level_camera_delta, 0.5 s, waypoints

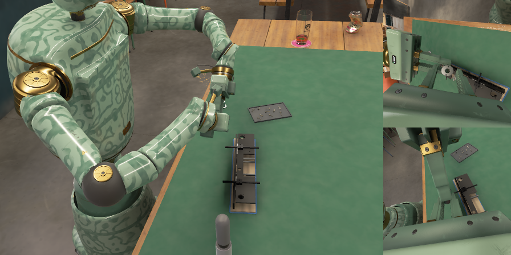R 13 682 865, 19 71 68, 96 0 -27, 15. L 20 668 886, -20 70 -69, 16 71 68, 43. Base. Camera 856, -5 62 78, 100 9 0

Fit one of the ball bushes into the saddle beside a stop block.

R500500500500500500485 L500500500499500499457 B500500500
